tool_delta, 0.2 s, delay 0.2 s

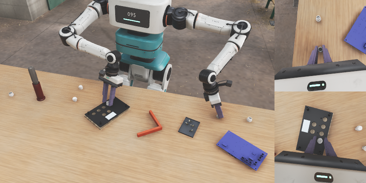R -153 856 946, -16 96 -21, -78 0 62, 35. L 445 866 870, 44 90 -4, -9 0 -100, 19. Base. Camera 893, 1 64 77, 100 -1 0

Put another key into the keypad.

R509506481500500502500 L504501476499500502481 B500500500
